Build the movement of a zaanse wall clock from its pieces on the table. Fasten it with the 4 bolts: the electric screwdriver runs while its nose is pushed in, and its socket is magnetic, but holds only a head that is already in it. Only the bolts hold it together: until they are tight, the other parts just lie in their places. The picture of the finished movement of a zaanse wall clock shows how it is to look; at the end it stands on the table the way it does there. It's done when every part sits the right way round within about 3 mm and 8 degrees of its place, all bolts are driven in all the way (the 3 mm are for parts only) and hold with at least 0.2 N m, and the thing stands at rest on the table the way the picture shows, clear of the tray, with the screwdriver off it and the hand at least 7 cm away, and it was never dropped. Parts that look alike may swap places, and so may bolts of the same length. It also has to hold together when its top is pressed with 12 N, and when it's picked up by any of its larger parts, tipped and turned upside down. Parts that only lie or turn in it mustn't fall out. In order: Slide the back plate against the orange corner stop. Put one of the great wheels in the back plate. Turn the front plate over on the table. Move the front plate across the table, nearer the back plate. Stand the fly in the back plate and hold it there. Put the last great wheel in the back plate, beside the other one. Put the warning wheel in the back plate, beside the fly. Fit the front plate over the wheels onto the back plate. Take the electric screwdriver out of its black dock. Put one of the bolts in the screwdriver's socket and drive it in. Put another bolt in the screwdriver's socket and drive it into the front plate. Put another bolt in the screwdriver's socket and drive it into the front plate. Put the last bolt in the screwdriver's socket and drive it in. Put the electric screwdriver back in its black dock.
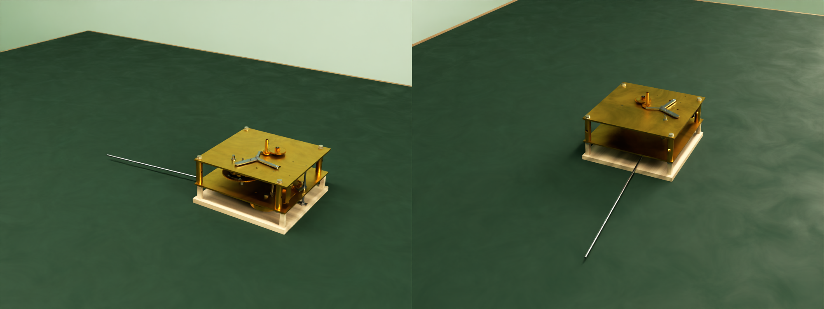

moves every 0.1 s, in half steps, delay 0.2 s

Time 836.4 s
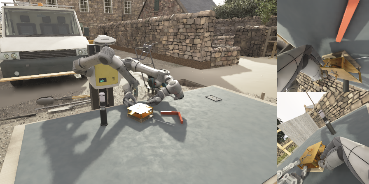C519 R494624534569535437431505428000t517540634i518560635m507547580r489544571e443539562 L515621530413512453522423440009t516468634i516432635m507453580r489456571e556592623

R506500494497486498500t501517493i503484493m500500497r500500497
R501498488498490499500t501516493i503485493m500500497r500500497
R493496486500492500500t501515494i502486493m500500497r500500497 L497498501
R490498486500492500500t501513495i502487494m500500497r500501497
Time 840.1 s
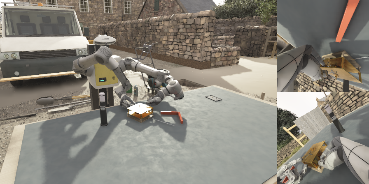C519 R491624532583531453450502414000t517540634i517560635m506547580r489543571e438538557 L515621530413512453522423440009t516468634i516431635m507453580r489456571e556592623

hold
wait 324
R496498502
R491492506
R484482509
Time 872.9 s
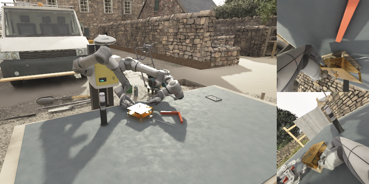C519 R491624532583531453450502414000t517540634i517560635m506547580r489543571e438537557 L515621530413512453522423440009t516468634i516431635m507453580r489456571e556592623

R474468514
R468460519
R473464515
R483476510
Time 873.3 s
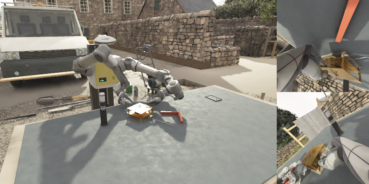C519 R487619535583531453450502414000t517540634i517560635m506547580r489543571e437534557 L515621530413512453522423440009t516468634i516431635m507453580r489456571e556592623

R491488506
hold
hold
hold
